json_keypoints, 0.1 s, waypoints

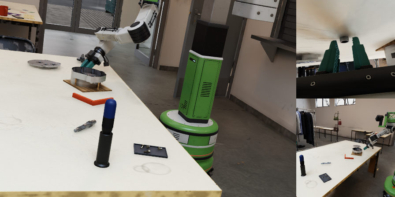R 690 90 21, 62 35 -71, -49 87 -1, 28. Base. Camera 1122 2331 553, -34 -90 -27, -94 30 17
{"arm": {"points": [616.0, 48.0, 105.8, 702.0, 68.7, 21.3, 678.3, 110.4, 21.0]}, "base": [0.0, 0.0, 0.000]}

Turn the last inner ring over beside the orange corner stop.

{"arm": {"points": [616.5, 47.5, 104.2, 702.3, 68.2, 19.4, 678.6, 109.9, 19.2]}, "base": [0.1, -0.1, 0.000]}
